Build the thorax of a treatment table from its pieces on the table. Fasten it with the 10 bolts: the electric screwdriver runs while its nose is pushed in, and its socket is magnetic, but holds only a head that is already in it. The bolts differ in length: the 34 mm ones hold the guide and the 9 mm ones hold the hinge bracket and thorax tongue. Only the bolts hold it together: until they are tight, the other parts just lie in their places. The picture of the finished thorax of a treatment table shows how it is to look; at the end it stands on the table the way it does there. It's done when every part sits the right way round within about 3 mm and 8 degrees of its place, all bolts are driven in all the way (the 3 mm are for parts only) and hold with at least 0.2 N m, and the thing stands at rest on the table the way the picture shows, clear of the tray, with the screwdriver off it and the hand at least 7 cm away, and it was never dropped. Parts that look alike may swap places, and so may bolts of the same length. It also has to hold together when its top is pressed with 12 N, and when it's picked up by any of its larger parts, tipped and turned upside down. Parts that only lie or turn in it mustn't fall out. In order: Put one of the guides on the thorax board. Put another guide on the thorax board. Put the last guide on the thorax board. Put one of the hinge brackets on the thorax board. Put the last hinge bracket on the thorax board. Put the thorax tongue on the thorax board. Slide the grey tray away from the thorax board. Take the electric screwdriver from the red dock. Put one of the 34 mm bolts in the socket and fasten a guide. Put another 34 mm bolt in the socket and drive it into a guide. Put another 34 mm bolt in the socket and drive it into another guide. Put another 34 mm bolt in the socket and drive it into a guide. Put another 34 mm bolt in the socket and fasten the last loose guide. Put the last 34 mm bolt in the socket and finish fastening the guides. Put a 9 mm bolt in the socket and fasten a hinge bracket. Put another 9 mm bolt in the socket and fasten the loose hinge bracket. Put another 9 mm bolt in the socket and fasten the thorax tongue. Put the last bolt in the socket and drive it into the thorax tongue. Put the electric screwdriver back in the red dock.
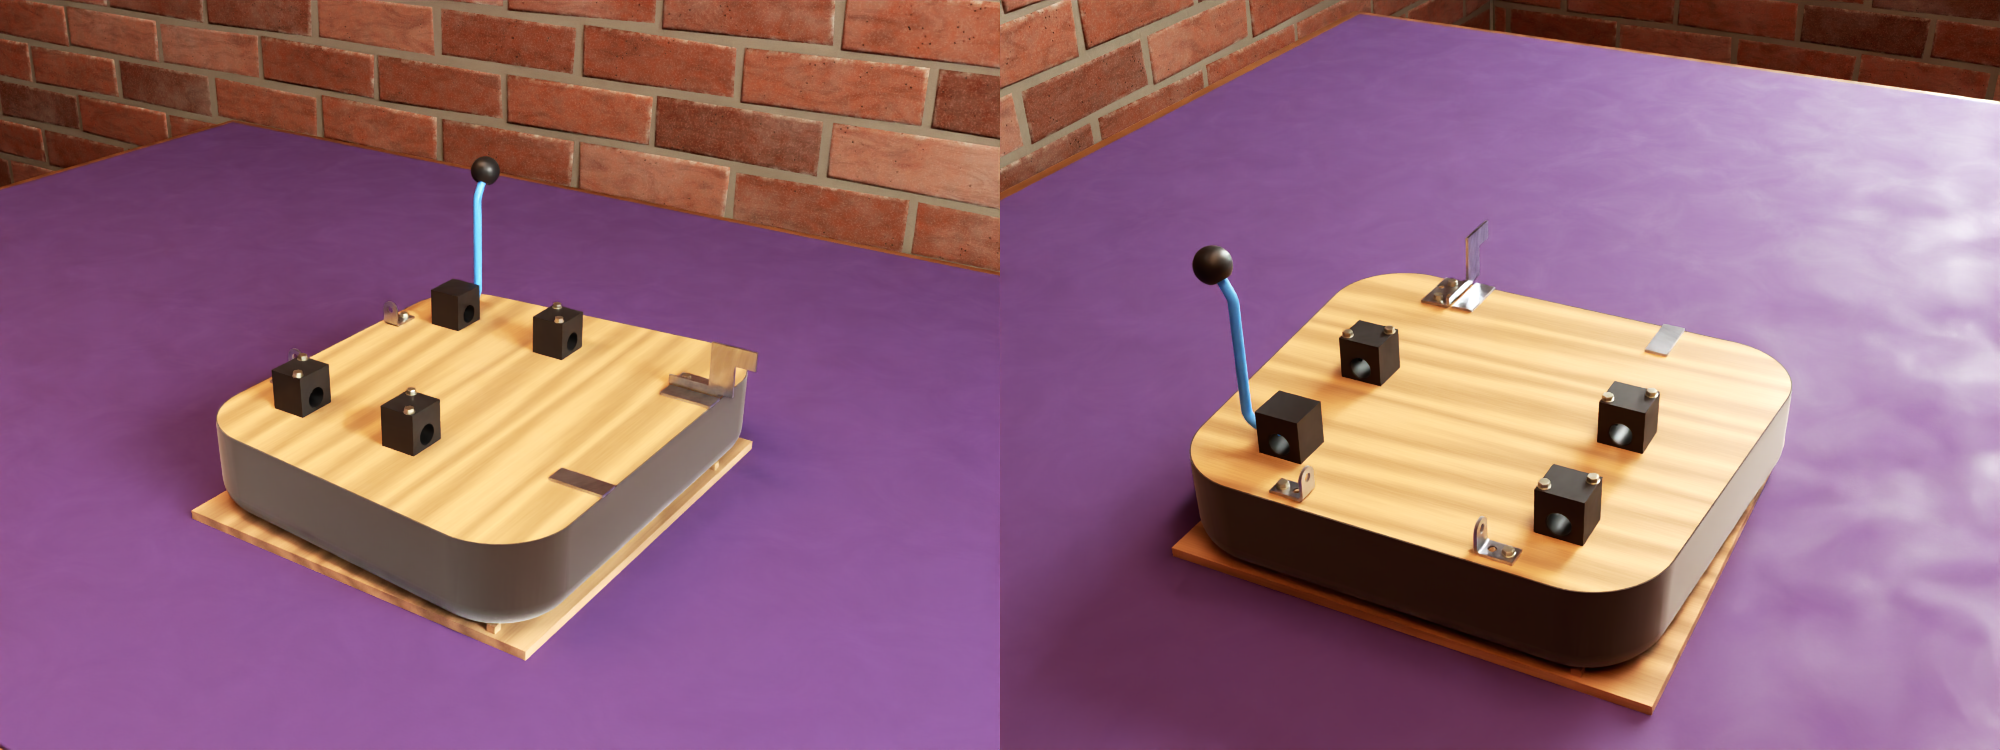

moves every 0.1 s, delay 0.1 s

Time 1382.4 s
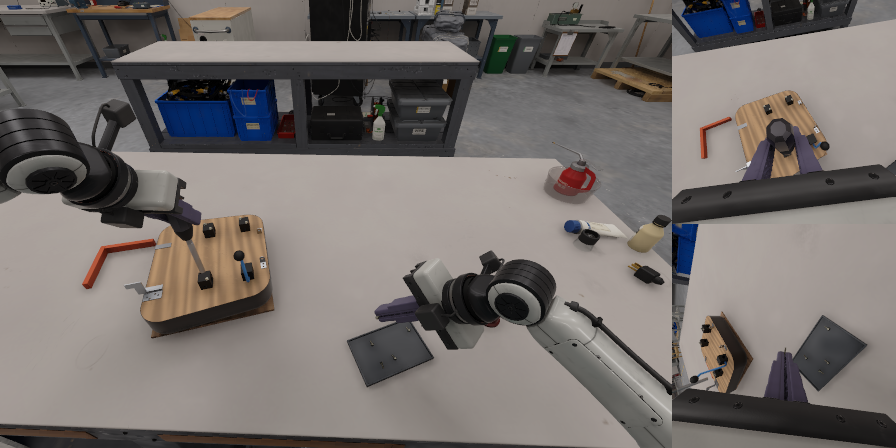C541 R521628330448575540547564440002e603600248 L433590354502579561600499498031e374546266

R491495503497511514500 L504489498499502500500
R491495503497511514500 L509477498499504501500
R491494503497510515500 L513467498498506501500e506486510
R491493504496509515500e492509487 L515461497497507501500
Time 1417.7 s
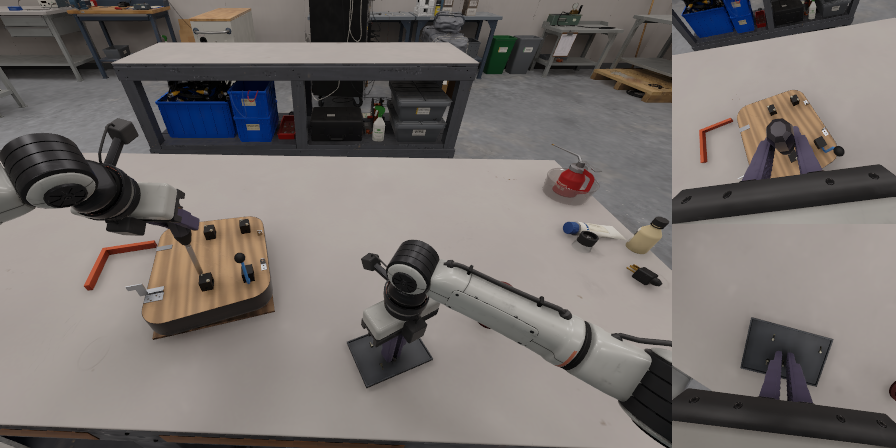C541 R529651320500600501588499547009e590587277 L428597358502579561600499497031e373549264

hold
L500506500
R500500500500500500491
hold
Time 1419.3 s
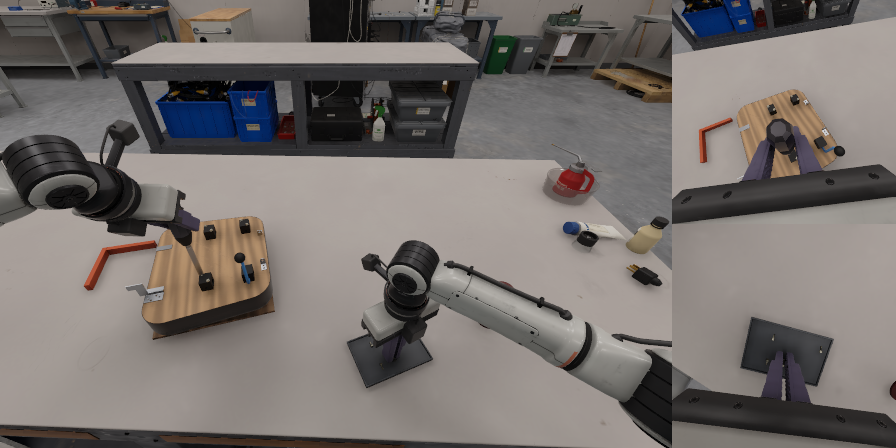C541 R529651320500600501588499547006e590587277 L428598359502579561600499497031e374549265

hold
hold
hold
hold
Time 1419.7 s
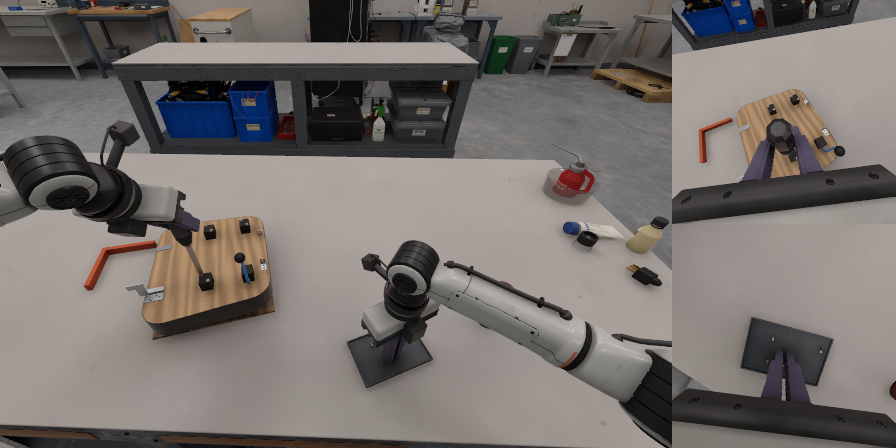C541 R529651320500600501588499547006e590587277 L428598359502579561600499497031e374549265

hold
hold
hold
hold
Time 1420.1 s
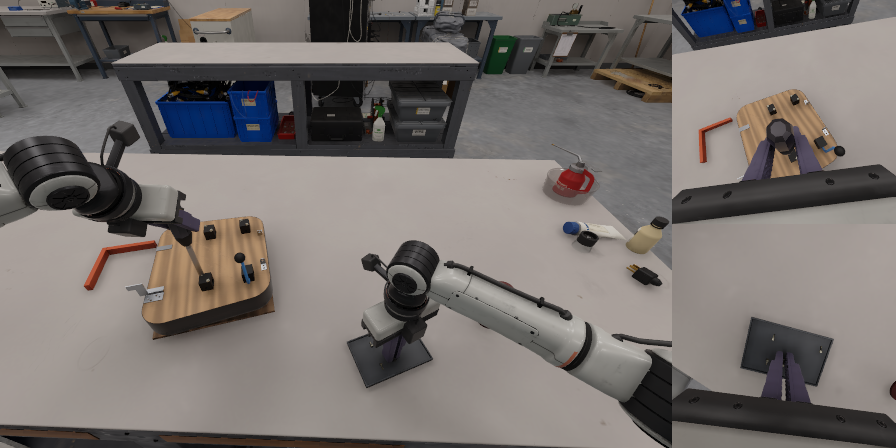C541 R529651320500600501588499547006e590587277 L428598359502579561600499497031e374549265

hold
hold
hold
L500506500
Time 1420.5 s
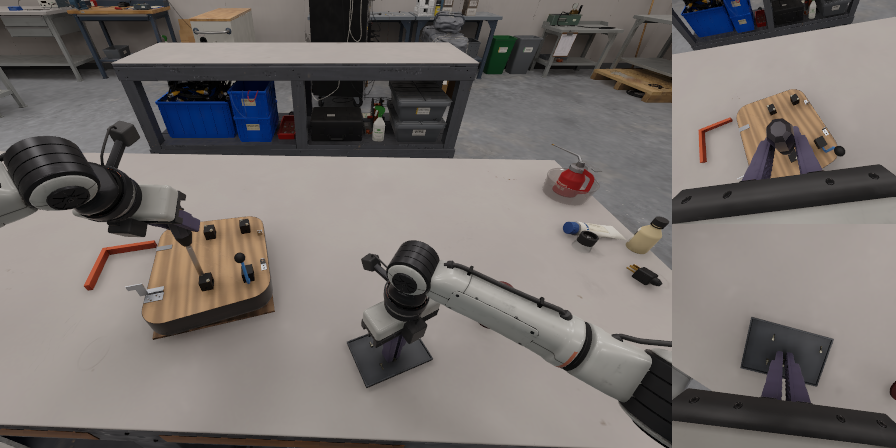C541 R529651320500600501588499547006e590587277 L428598359502579561600499497031e374549265

hold
hold
hold
hold
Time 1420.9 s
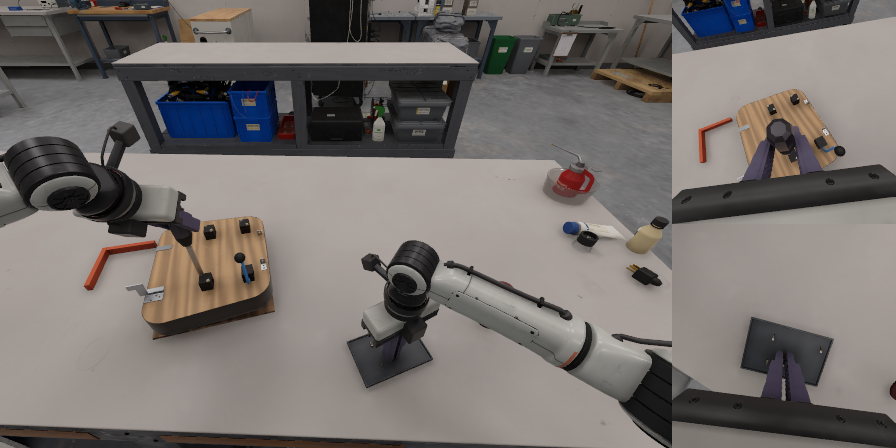C541 R529651320500600501588499547006e590587277 L428598359502579561600499497031e374549265

hold
hold
hold
L500505499
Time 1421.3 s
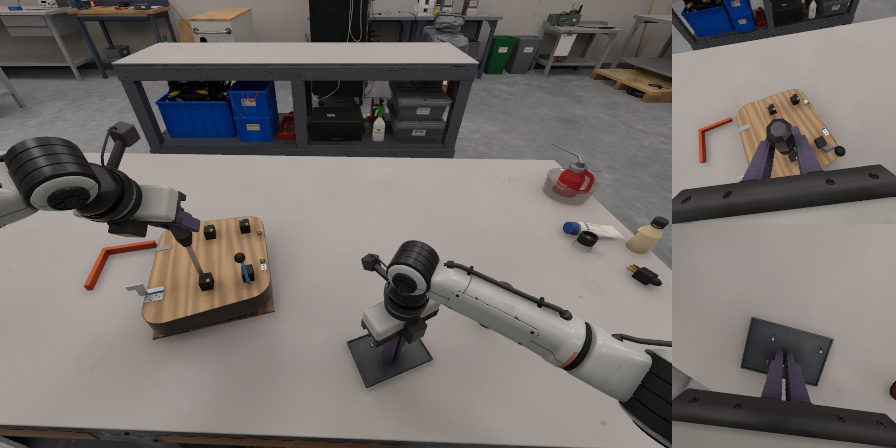C541 R529651320500600501588499547006e590587277 L428598359502579561600499497031e374549265

hold
hold
hold
hold
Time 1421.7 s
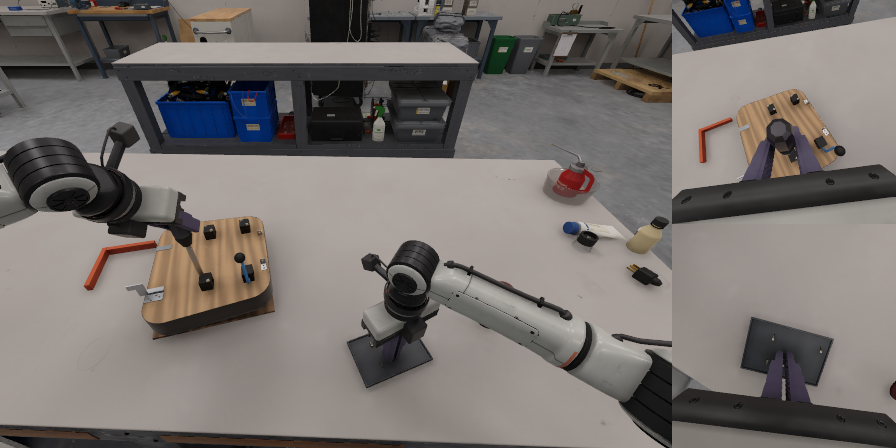C541 R529651320500600501588499547006e590587277 L428598358502579561600499497031e373549264

L500506499
hold
hold
L500505500
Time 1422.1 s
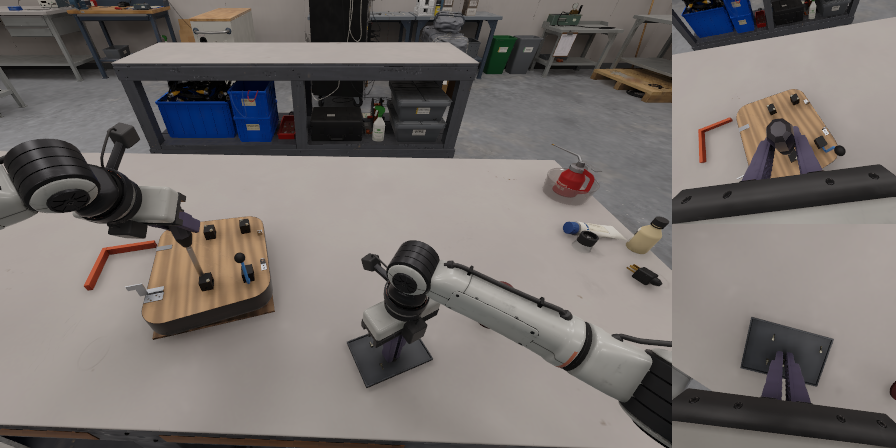C541 R529651320500600501588499547006e590587277 L428598358502579561600499497031e373549264

hold
hold
hold
hold
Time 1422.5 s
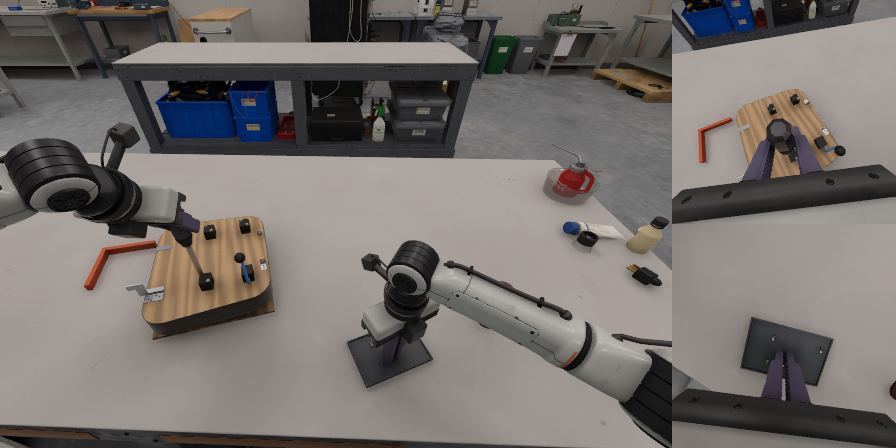C541 R529651320500600501588499547006e590587277 L428598358502579561600499497031e373550264

hold
hold
hold
hold
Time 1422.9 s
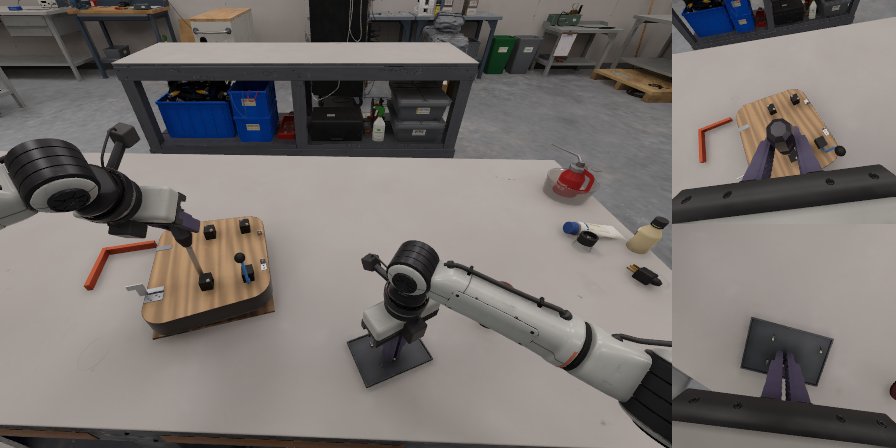C541 R529651320500600501588499547006e590587277 L428598358502579561600499498031e374550264

hold
hold
hold
hold
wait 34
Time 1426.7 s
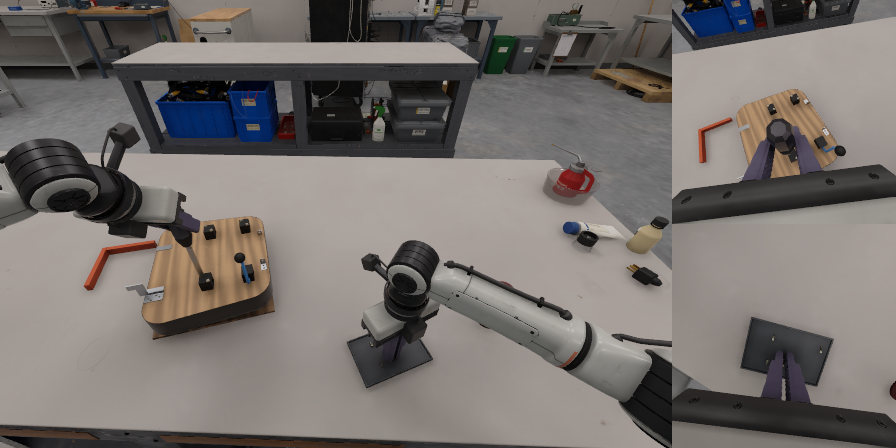C541 R529651320500600501588499547006e590587277 L428598358502579561600499497031e373550264

hold
hold
hold
hold
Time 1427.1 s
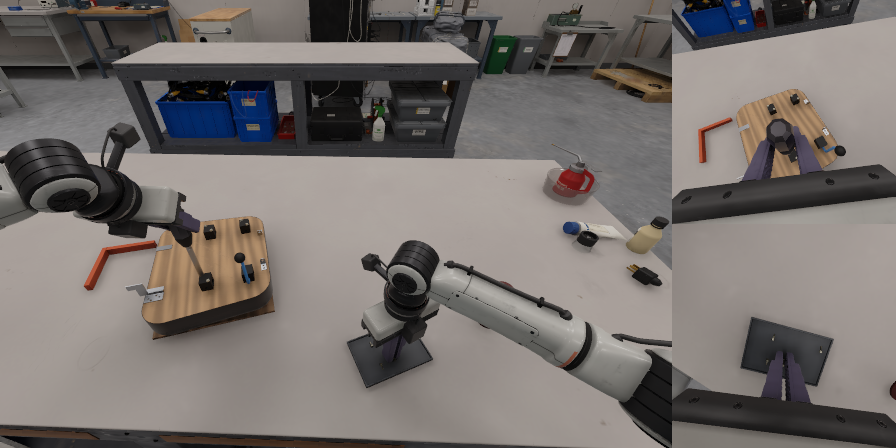C541 R529651320500600501588499547006e590587277 L428598358502579561600499497031e373550264

hold
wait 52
R500500500500500500515
R500500500500500500506 L500500499
L500495499
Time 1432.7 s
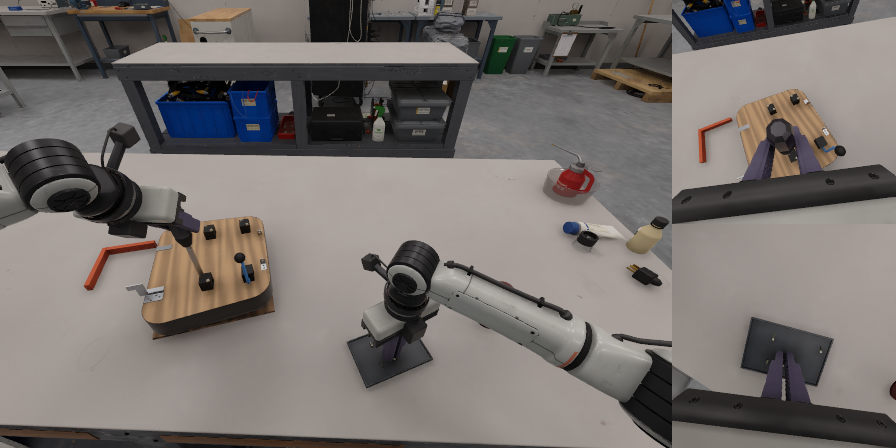C541 R529651320500600501588499547006e590587277 L428598358502579561600499497031e373549264

L501493499
R500498500500499500504 L501489499
R500493499 L501486499
R500490499500500500518 L500486499
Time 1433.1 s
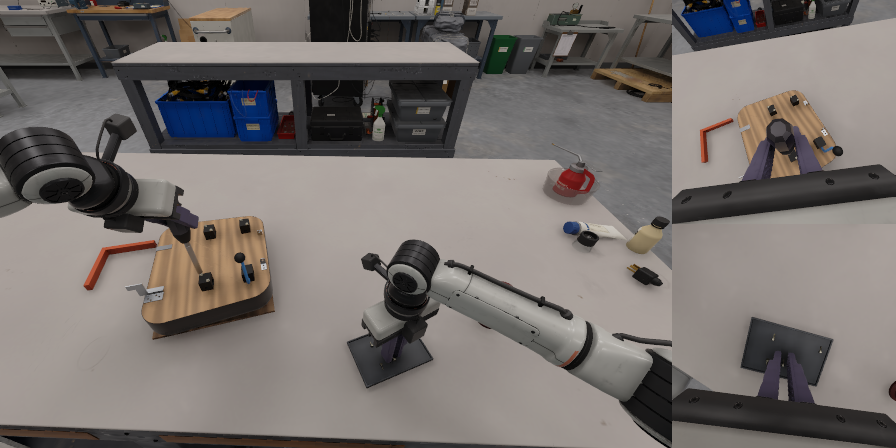C541 R529649320500600501588499548012e590586277 L428594358502579561600499497031e374548265

R500488500 L499490500
R500488500 L499494499
R500491500
R500495500
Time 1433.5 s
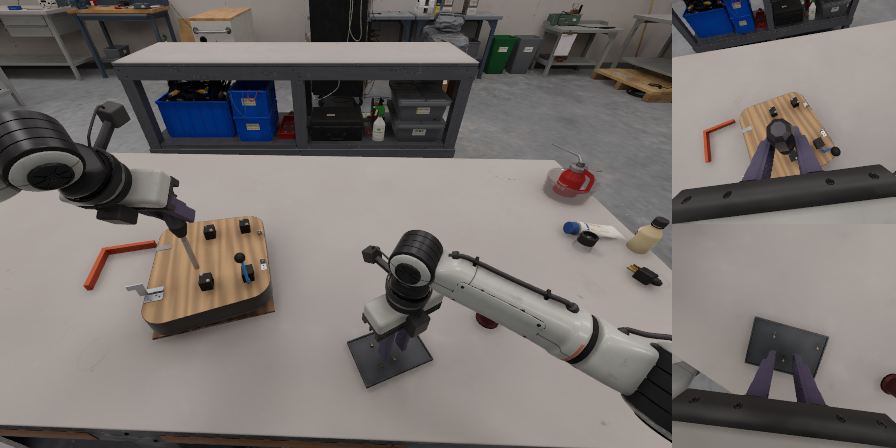C541 R529645320500600501588499548030e591585278 L428591358502579561600499497031e374548264

hold
hold
hold
hold
hold
L500499500
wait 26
R500500500500500500479
R500501501
